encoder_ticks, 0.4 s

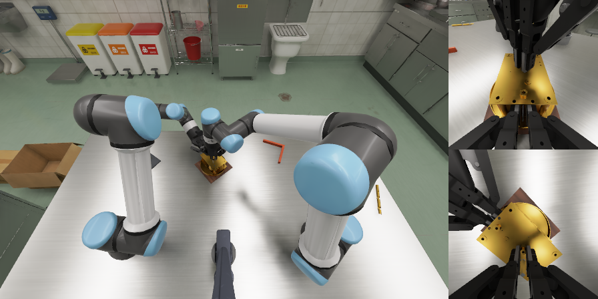R joints 39 20 103 123 91 45, 424 45 112, 2 0 -100, -10 -99 0, 9. L joints 7 34 95 78 53 28, 480 89 68, -69 -52 -50, -62 79 3, 8. Camera -86 -1 856, 60 -1 -80, -2 -100 0
2492,2273,3220,3451,3078,2559,9,2127,2438,3127,2938,2654,2367,8

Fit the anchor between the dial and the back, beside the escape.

2492,2273,3221,3452,3079,2560,0,2114,2440,3101,2909,2664,2357,9
